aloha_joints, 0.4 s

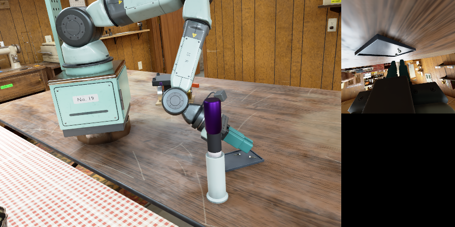R joints 9 74 -30 123 -16 -75 -152, 438 -292 42, 79 -25 -56, 30 95 0, 11. Camera 243 -975 408, 0 94 -35, 99 -4 -10
[0.156, 1.290, -0.520, 2.148, -0.286, -1.305, -2.648, 0.12]

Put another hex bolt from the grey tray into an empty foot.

[0.160, 1.318, -0.512, 2.111, -0.273, -1.295, -2.645, 0.12]
